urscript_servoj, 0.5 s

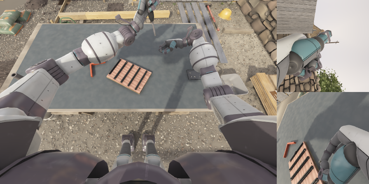R joints 47 26 -18 65 91 -89 17, 702 -173 128, -60 75 -28, 77 44 -46, 0, tips 24 50 133, 28 66 135, 9 55 82. L joints 66 29 -69 90 47 32 127, 728 -109 464, -21 -75 63, -97 25 -2, 0, tips 86 -117 98, 31 -47 84, 7 -42 72. Torso joints 533. Base. Head 0 68. Camera 131 0 724, 38 0 -93, 0 -100 0
servoj([0.8290, 0.4510, -0.3112, 1.1318, 1.5853, -1.5507, 0.2958]) # right
rq_move(255) # right
set_thumb([0.024, 0.050, 0.133]) # right
set_index([0.028, 0.066, 0.135]) # right
set_middle([0.009, 0.055, 0.082]) # right
servoj([1.1567, 0.5123, -1.2086, 1.5788, 0.8239, 0.5573, 2.2125]) # left
rq_move(255) # left
set_thumb([0.086, -0.117, 0.098]) # left
set_index([0.031, -0.047, 0.084]) # left
set_middle([0.007, -0.042, 0.072]) # left
set_torso([0.533])
set_base([0.000, 0.000, 0.0000])
set_head([0.0021, 1.1851])

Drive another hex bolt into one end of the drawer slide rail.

servoj([0.8312, 0.4444, -0.3113, 1.1263, 1.5877, -1.5505, 0.2986]) # right
set_thumb([0.025, 0.052, 0.131]) # right
set_index([0.029, 0.063, 0.134]) # right
servoj([1.1657, 0.5091, -1.2121, 1.5742, 0.8248, 0.5542, 2.2216]) # left
set_thumb([0.083, -0.118, 0.098]) # left
set_index([0.032, -0.049, 0.080]) # left
set_middle([0.007, -0.046, 0.070]) # left
